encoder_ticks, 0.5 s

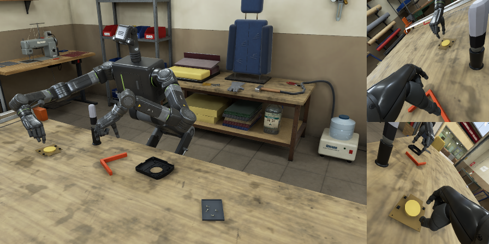R joints 81 26 -56 50 103 -77 -66, 649 -148 69, 2 17 -99, 16 97 17, 23, tips 15 21 124, 16 74 125, 6 44 73, -10 40 66, -21 39 59. L joints 61 46 -35 108 72 -80 7, 524 184 115, -3 -11 -99, -78 63 -5, 58, tips 15 8 124, 15 -85 125, 6 -43 74, -10 -40 66, -21 -39 60. Torso joints 182. Base. Camera 1431 1193 734, -78 -49 -39, -53 85 -2
2975,2349,1412,2616,3225,1169,1299,23,15,21,124,16,74,125,6,44,73,-10,40,66,-21,39,59,2739,2575,1650,3277,2866,1143,2125,58,15,8,124,15,-85,125,6,-43,74,-10,-40,66,-21,-39,60,182,0,0,2048

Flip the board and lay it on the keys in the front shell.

2964,2359,1425,2623,3237,1172,1287,24,15,20,124,15,74,125,6,44,74,-10,40,65,-21,39,59,2774,2389,1576,3142,2737,1198,2222,53,15,9,124,15,-75,125,6,-43,75,-10,-40,66,-21,-39,60,183,0,0,2048
